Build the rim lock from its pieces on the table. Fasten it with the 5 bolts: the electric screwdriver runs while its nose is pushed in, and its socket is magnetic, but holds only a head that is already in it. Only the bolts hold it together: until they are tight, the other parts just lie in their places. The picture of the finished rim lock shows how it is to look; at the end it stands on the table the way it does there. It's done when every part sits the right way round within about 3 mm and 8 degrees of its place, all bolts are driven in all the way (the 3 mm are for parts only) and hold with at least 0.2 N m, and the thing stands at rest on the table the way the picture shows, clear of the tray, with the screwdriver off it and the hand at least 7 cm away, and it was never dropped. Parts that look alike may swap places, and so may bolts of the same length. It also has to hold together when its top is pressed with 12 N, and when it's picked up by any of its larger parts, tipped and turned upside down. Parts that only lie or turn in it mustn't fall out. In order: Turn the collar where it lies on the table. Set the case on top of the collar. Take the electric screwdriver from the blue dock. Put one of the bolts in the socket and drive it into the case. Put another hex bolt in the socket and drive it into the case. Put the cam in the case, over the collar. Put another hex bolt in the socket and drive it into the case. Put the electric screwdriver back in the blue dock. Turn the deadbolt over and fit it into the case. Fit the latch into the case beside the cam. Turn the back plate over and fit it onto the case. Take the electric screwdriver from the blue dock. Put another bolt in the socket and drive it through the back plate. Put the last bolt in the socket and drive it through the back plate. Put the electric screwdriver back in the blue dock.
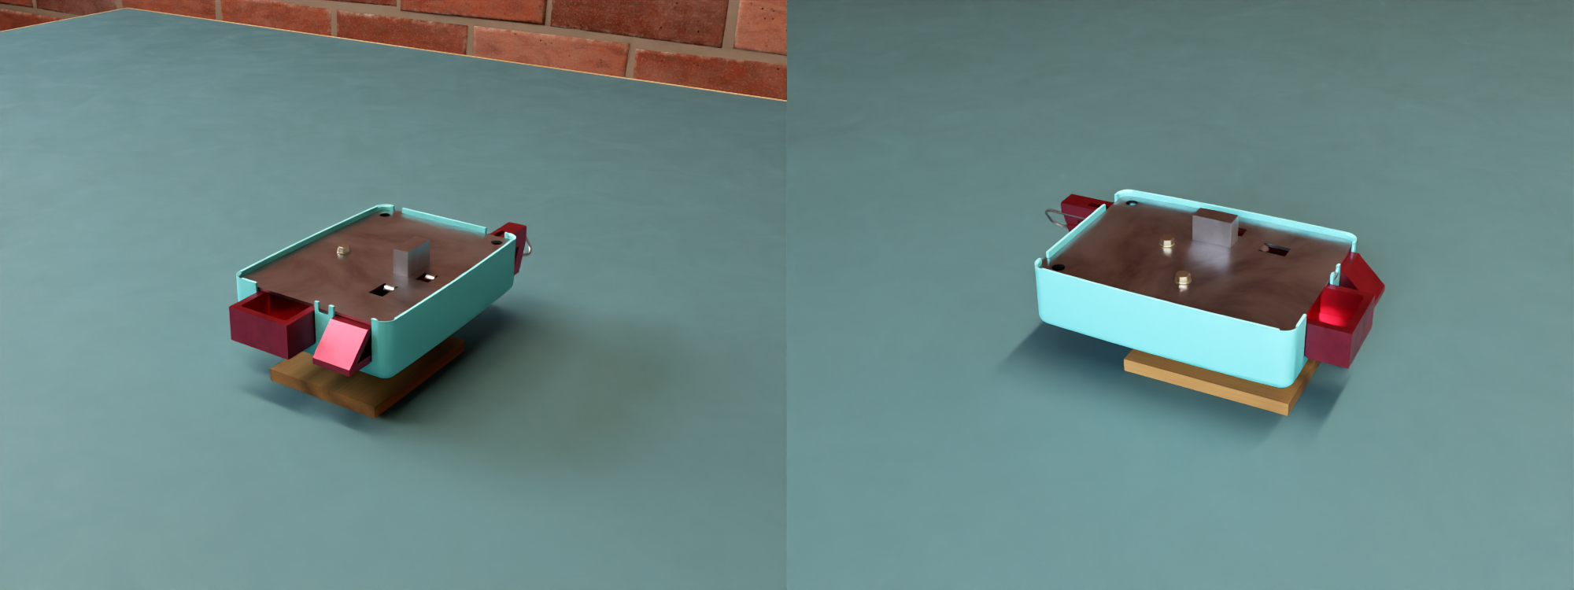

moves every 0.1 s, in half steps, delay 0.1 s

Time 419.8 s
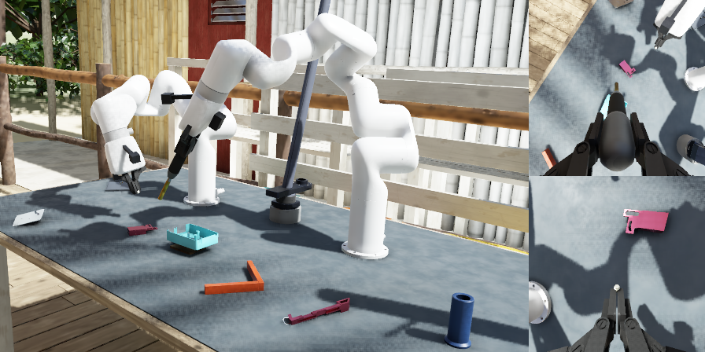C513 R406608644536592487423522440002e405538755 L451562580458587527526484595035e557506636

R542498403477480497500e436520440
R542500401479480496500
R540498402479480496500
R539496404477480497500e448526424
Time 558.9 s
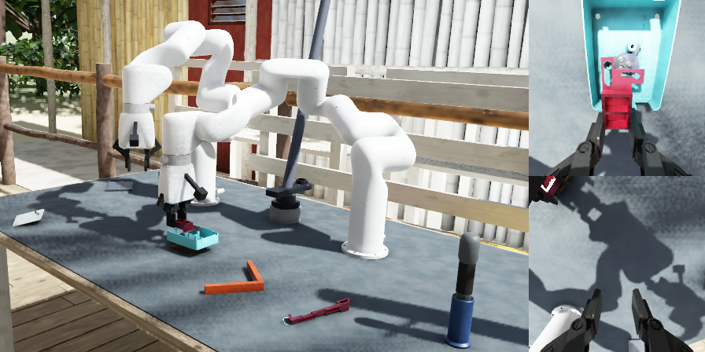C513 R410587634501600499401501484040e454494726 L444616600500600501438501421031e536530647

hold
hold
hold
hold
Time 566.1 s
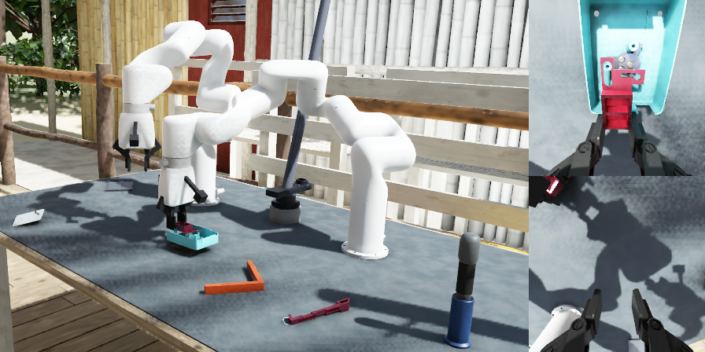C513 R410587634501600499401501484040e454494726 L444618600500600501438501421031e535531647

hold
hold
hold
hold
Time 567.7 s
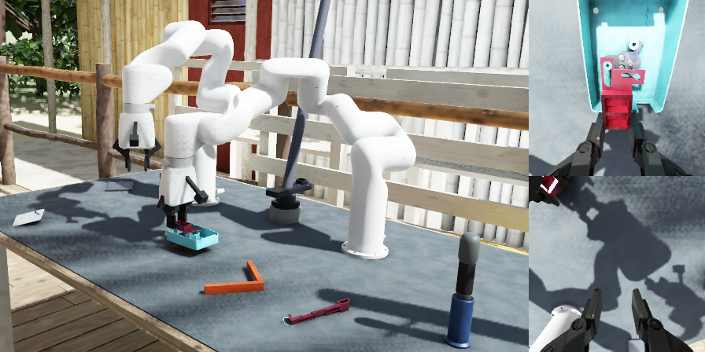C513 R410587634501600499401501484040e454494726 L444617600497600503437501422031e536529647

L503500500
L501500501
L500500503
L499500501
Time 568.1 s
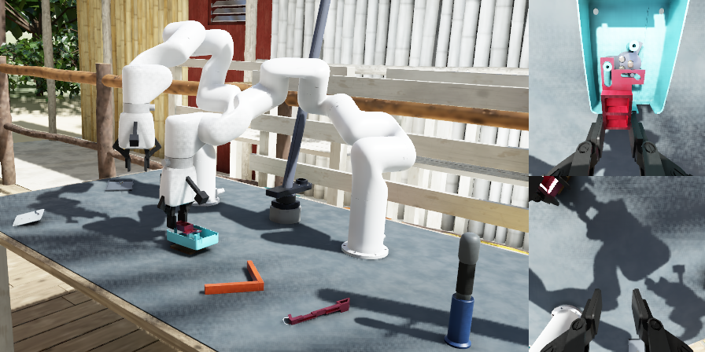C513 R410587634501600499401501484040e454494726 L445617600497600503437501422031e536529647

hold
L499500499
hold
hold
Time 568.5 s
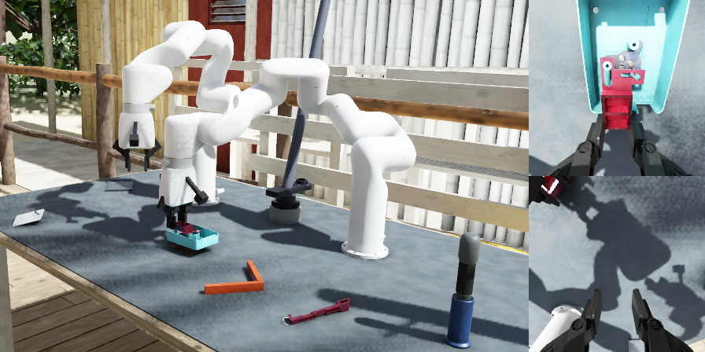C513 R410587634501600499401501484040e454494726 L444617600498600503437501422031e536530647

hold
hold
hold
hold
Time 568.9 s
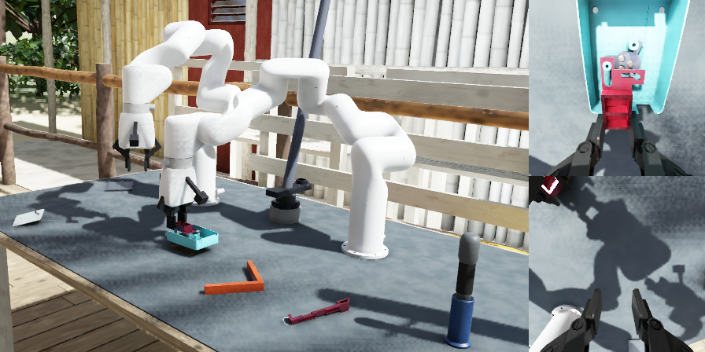C513 R410587634501600499401501484040e454494726 L444617600498600503437501422031e536530647

hold
hold
hold
hold
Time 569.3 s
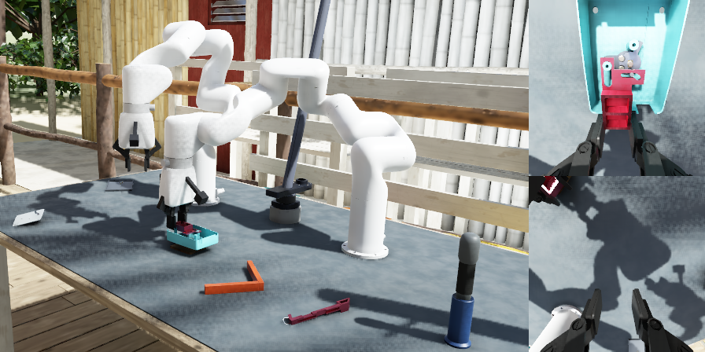C513 R410587634501600499401501484040e454494726 L444617600498600503437501422031e536530647

hold
hold
hold
hold
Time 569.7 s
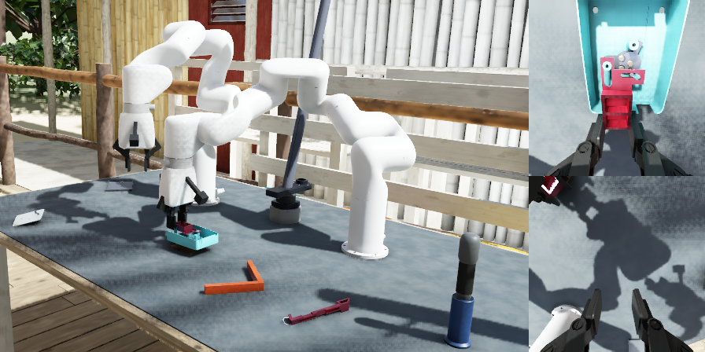C513 R410587634501600499401501484040e454494726 L444617600498600503437501422031e536530647

hold
hold
hold
hold
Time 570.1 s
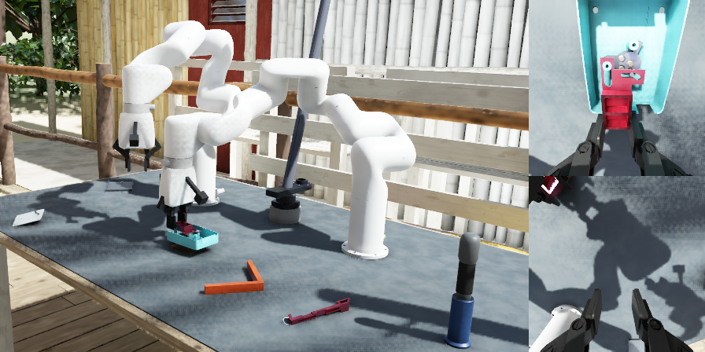C513 R410587634501600499401501484040e454494726 L444617600498600503437501422031e536530647

hold
hold
hold
hold
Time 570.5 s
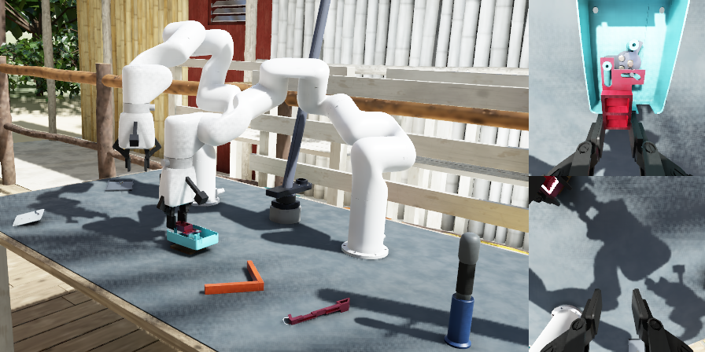C513 R410587634501600499401501484040e454494726 L444617600498600503437501422031e536530647

hold
hold
hold
hold
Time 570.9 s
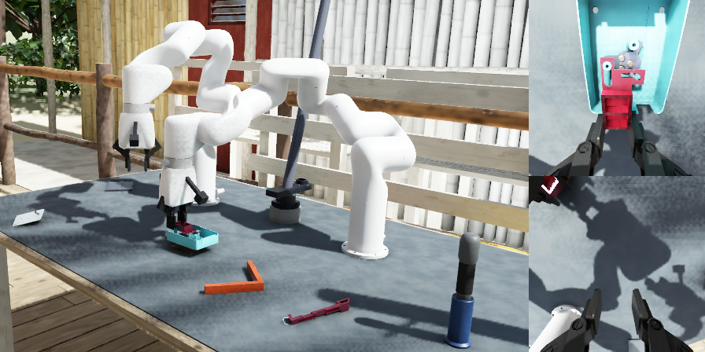C513 R410587634501600499401501484040e454494726 L444617600498600503437501422031e536530647

hold
hold
hold
hold
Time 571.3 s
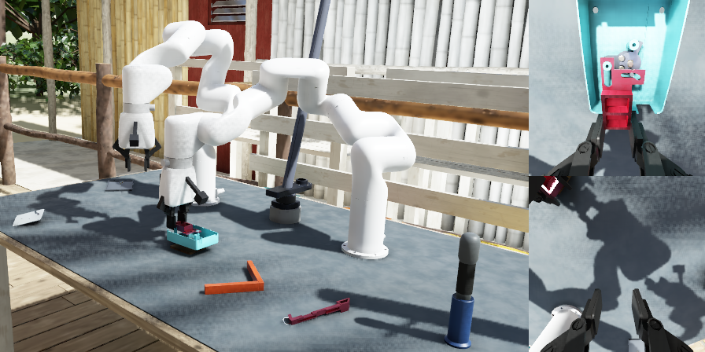C513 R410587634501600499401501484040e454494726 L444617600498600503437501422031e536530647

hold
hold
hold
hold
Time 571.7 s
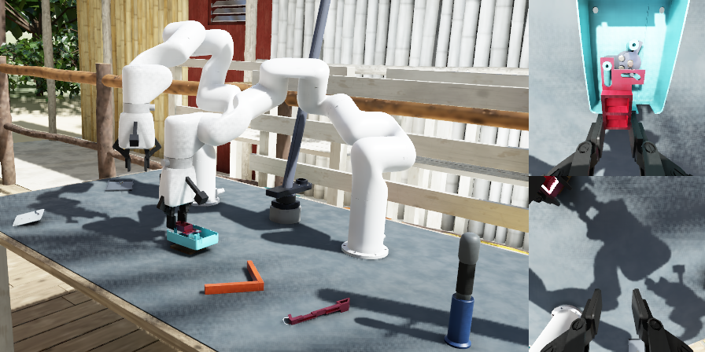C513 R410587634501600499401501484040e454494726 L444617600498600503437501422031e536530647

hold
hold
hold
hold
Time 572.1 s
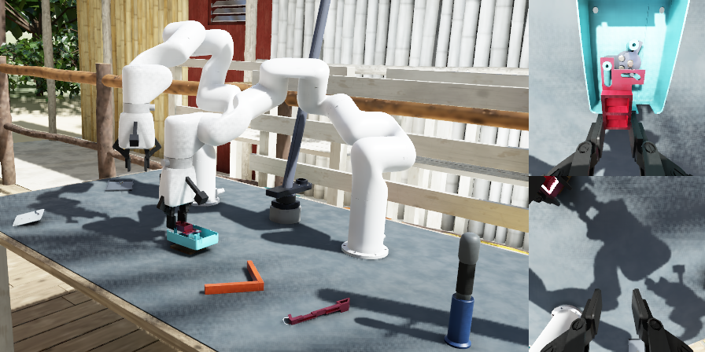C513 R410587634501600499401501484040e454494726 L444617600498600503437501422031e536530647

hold
hold
hold
hold
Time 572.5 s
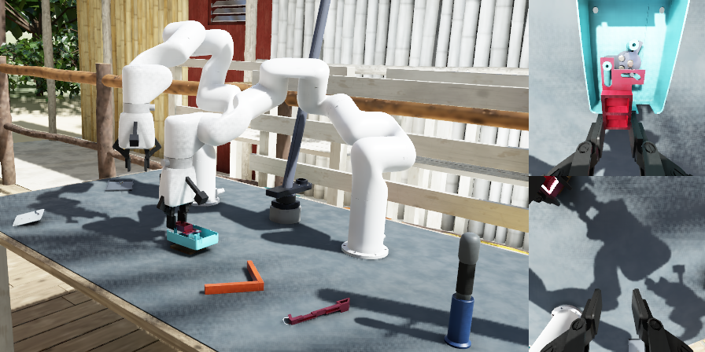C513 R410587634501600499401501484040e454494726 L444617600498600503437501422031e536530647

hold
hold
hold
hold
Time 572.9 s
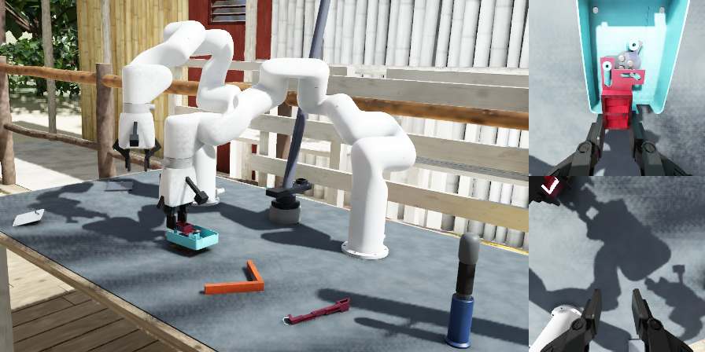C513 R410587634501600499401501484040e454494726 L444617600498600503437501422031e536530647

hold
hold
hold
hold
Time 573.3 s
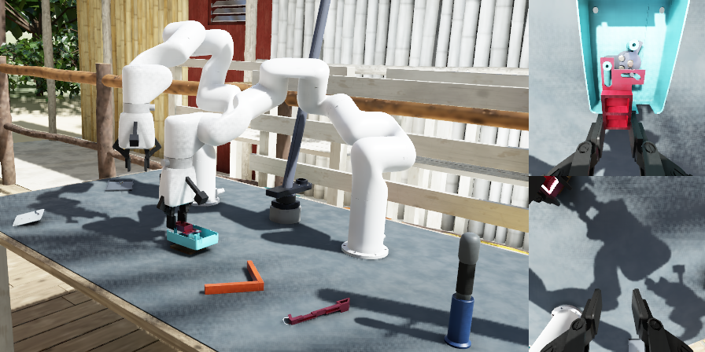C513 R410587634501600499401501484040e454494726 L444617600498600503437501422031e536530647

hold
hold
hold
hold
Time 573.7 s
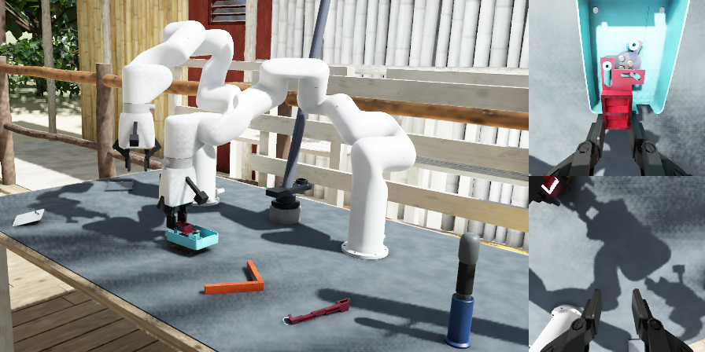C513 R410587634501600499401501484040e454494726 L444617600498600503437501422031e536530647

hold
hold
hold
hold
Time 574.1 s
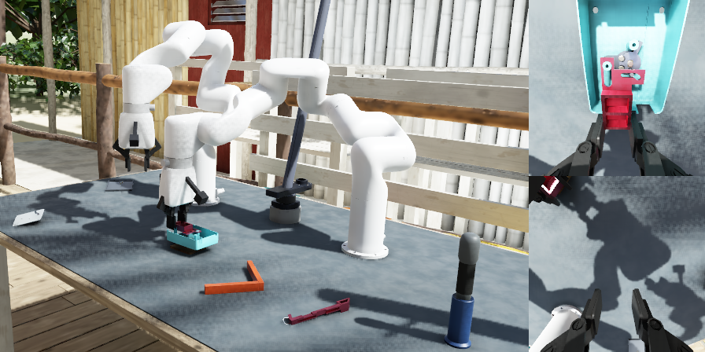C513 R410587634501600499401501484040e454494726 L444617600498600503437501422031e536530647

hold
hold
L500500500499500501500
L500502500
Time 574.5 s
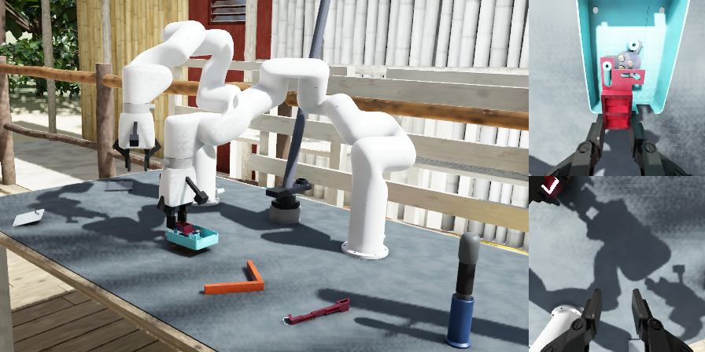C513 R410587634501600499401501484040e454494726 L444617600497600503437501422031e536530647

L501504501
L501508501
L501510501
L500510500
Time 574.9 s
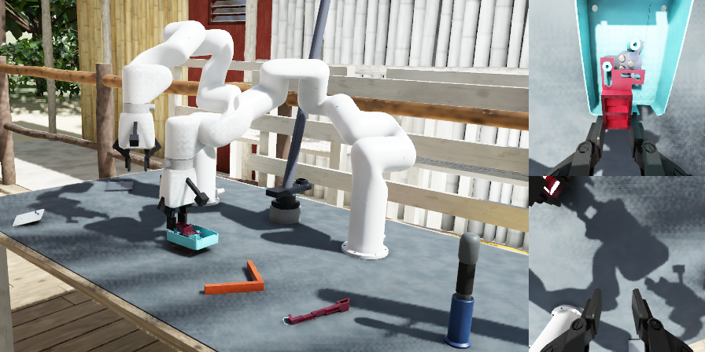C513 R410587634501600499401501484040e454494726 L445619600497600503437500422031e536530647

L500508500
L500506500
hold
hold
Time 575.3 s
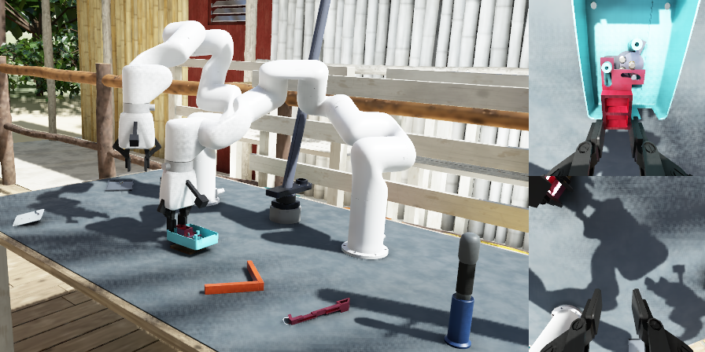C513 R410587634501600499401501484040e454494726 L445620600497600503437500422031e536530648

hold
hold
hold
hold
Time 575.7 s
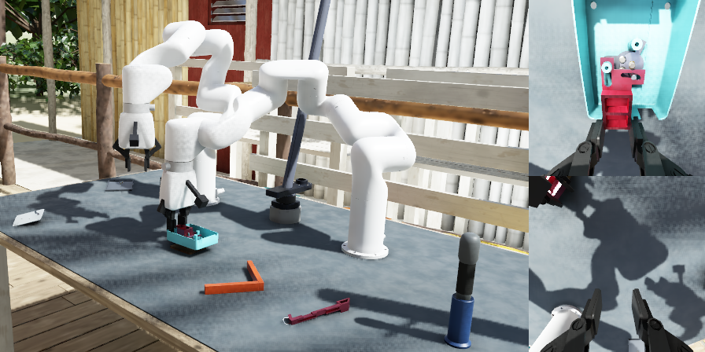C513 R410587634501600499401501484040e454494726 L444620600497600503437500422031e536530647

hold
hold
hold
hold
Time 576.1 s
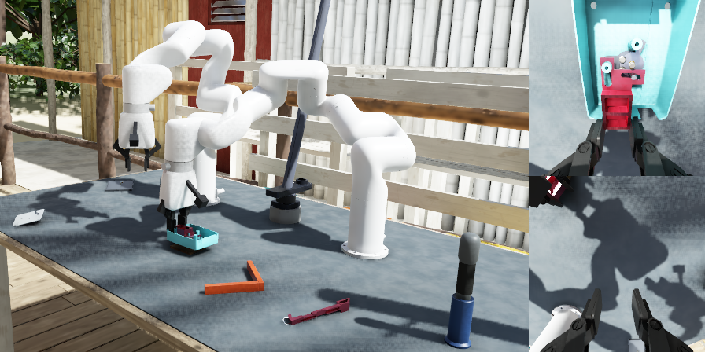C513 R410587634501600499401501484040e454494726 L444620600497600503437500422031e536530647

hold
hold
hold
hold
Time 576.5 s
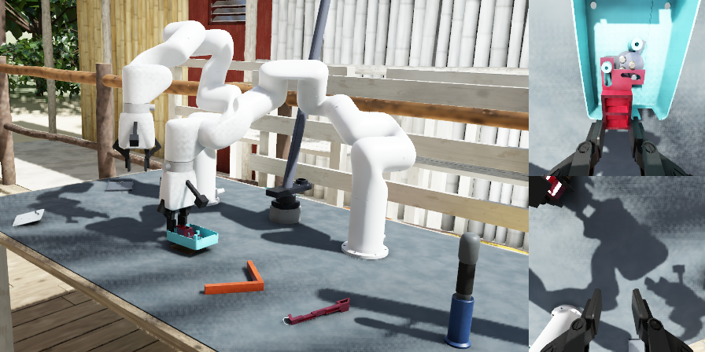C513 R410587634501600499401501484040e454494726 L444620600497600503437500422031e536530647

hold
hold
hold
hold
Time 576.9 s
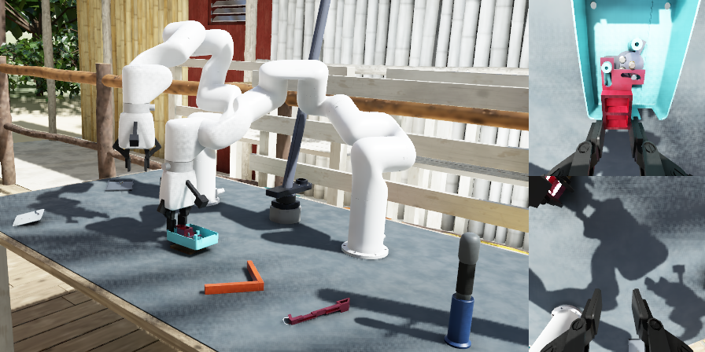C513 R410587634501600499401501484040e454494726 L444620600497600503437500422031e536530647

hold
hold
hold
hold
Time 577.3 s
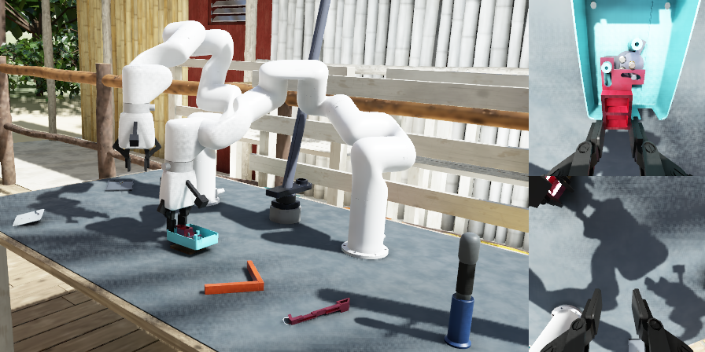C513 R410587634501600499401501484040e454494726 L444620600497600503437500422031e536530647

hold
hold
hold
hold
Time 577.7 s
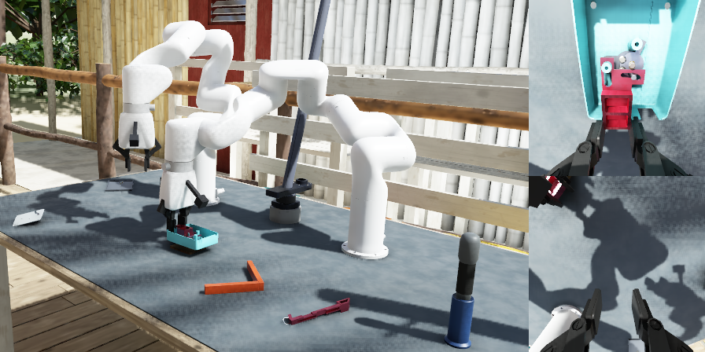C513 R410587634501600499401501484040e454494726 L444620600497600503437500422031e536530647

hold
hold
hold
hold
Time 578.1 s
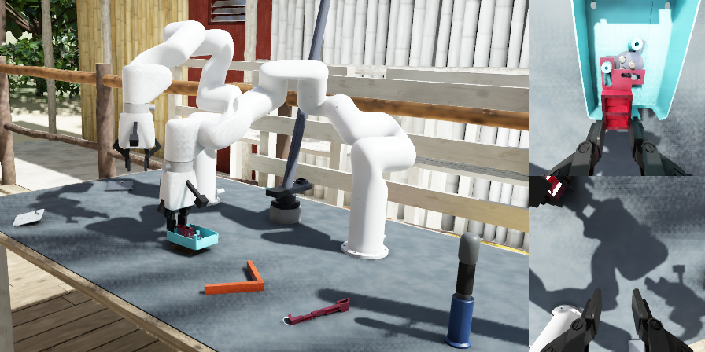C513 R410587634501600499401501484040e454494726 L444620600497600503437500422031e536530647

hold
hold
hold
hold
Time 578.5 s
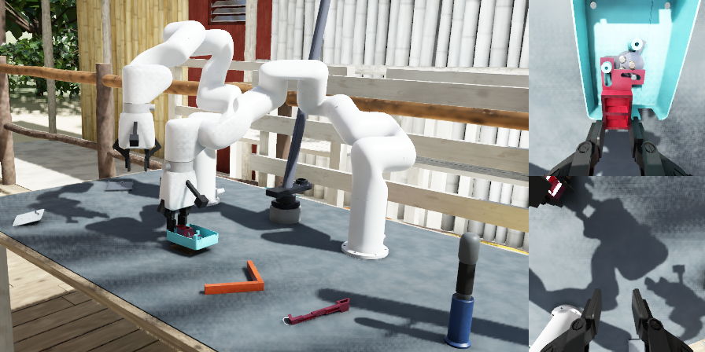C513 R410587634501600499401501484040e454494726 L444620600497600503437500422031e536530647

hold
hold
hold
hold
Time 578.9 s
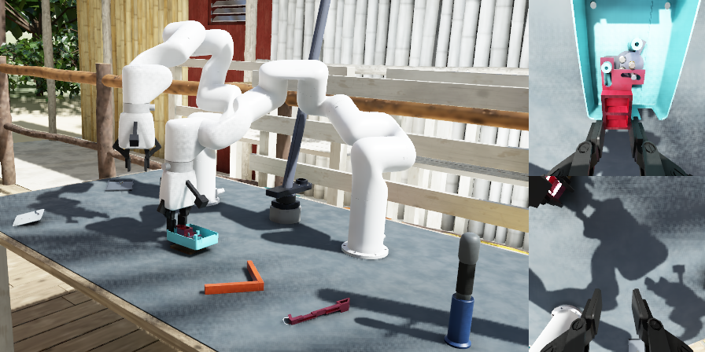C513 R410587634501600499401501484040e454494726 L444620600497600503437500422031e536530647

hold
hold
hold
hold
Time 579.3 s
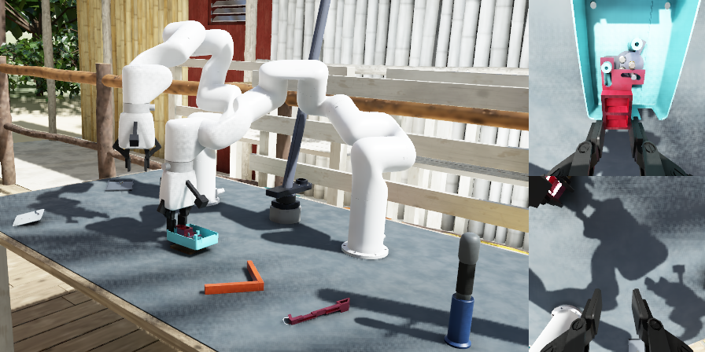C513 R410587634501600499401501484040e454494726 L444620600497600503437500422031e536530647

hold
hold
hold
hold
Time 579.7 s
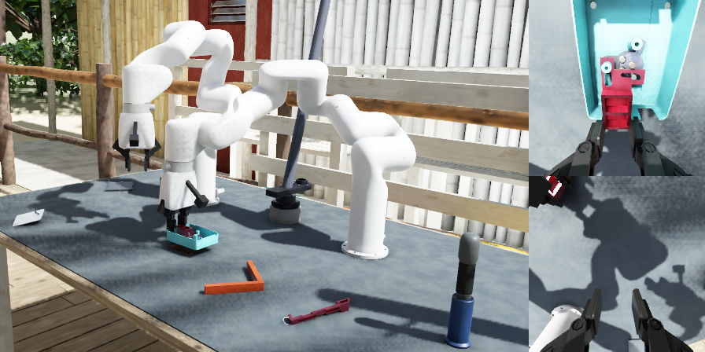C513 R410587634501600499401501484040e454494726 L444620600497600503437500422031e536530647

hold
hold
hold
hold
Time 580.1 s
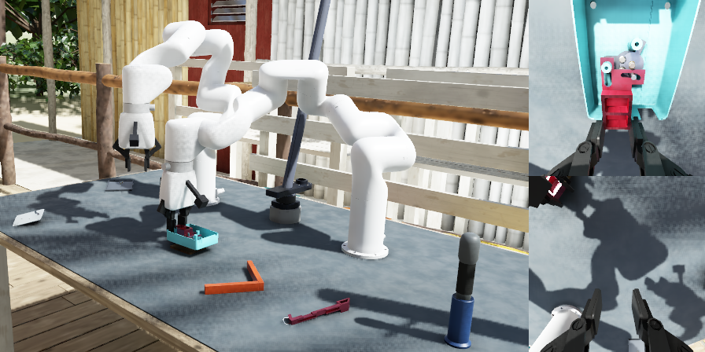C513 R410587634501600499401501484040e454494726 L444620600497600503437500422031e536530647

hold
hold
hold
hold
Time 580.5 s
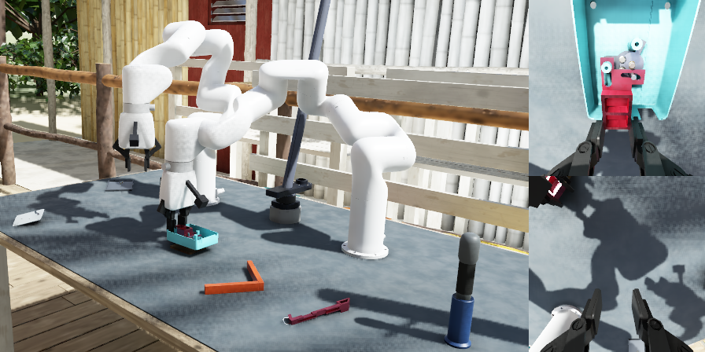C513 R410587634501600499401501484040e454494726 L444620600497600503437500422031e536530648

hold
hold
hold
hold
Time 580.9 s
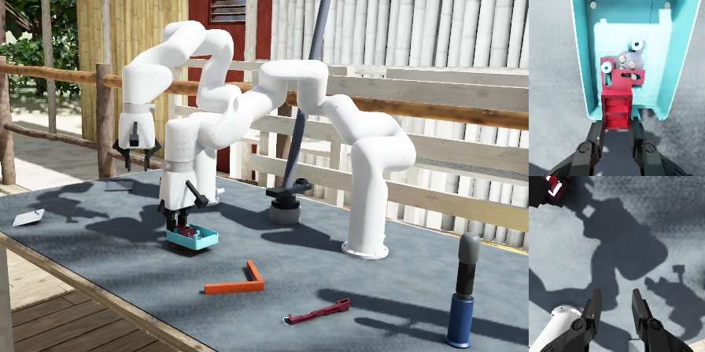C513 R410587634501600499401501484040e454494726 L444620600497600503437500422031e536530648

hold
hold
L503504500
L503508500500502500500
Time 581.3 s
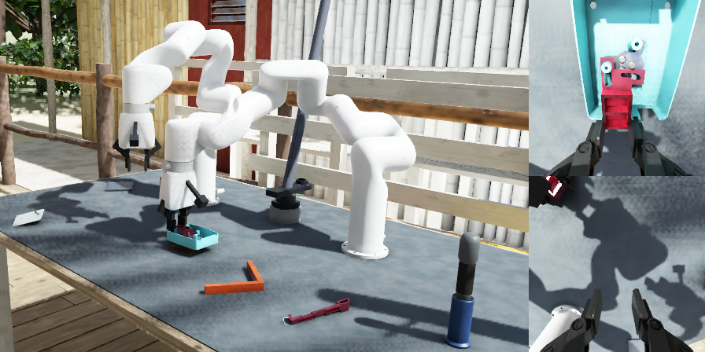C513 R410587634501600499401501484040e454494726 L444620600497600503437500422031e536530648

L503510500
hold
hold
hold
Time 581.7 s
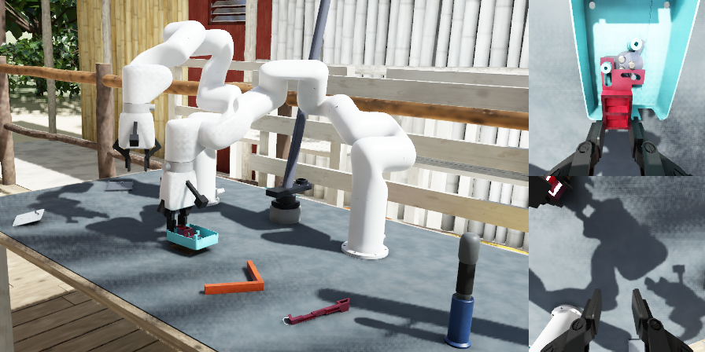C513 R410587634501600499401501484040e454494726 L445620600497600503437500423031e536530648

L503510500
hold
hold
hold
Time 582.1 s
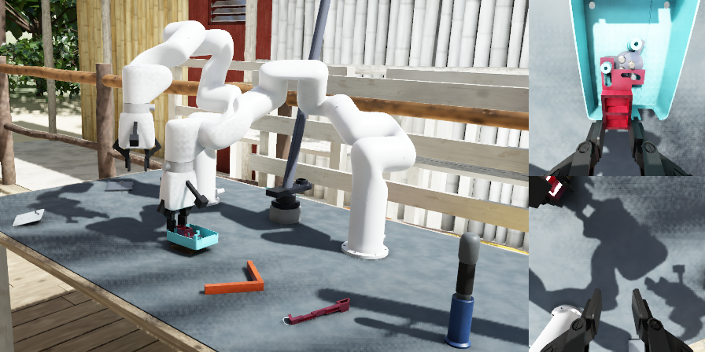C513 R410587634501600499401501484040e454494726 L445620600497600503437500423031e536530648

hold
hold
hold
hold
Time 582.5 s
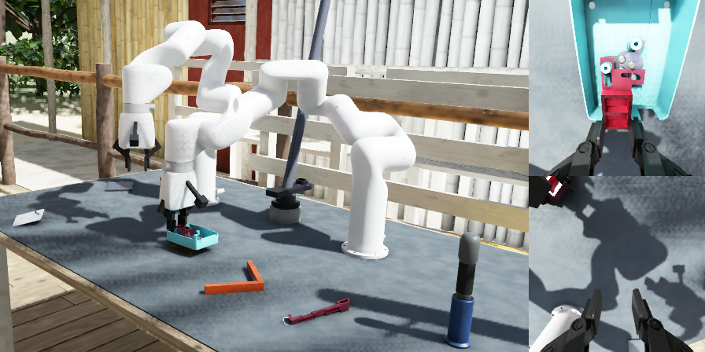C513 R410587634501600499401501484040e454494726 L444620600497600503437500423031e536530647

hold
hold
hold
hold
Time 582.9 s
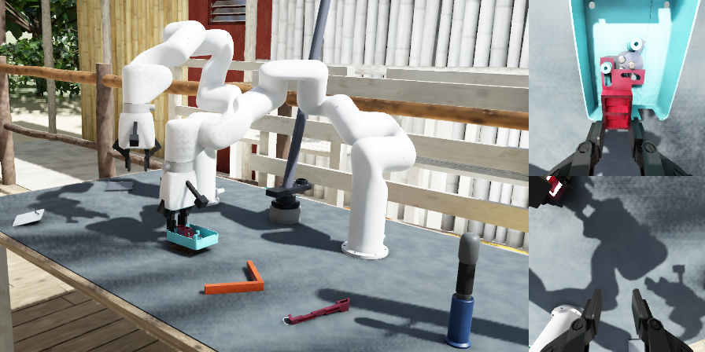C513 R410587634501600499401501484040e454494726 L444620600497600503437500423031e536530647

hold
hold
hold
hold
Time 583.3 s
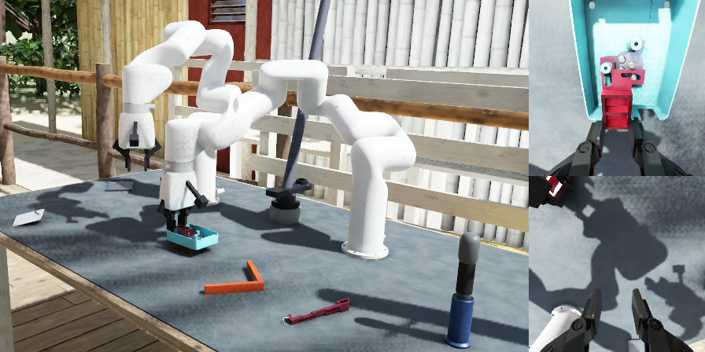C513 R410587634501600499401501484040e454494726 L444620600497600503437500423031e536530647

hold
hold
hold
hold
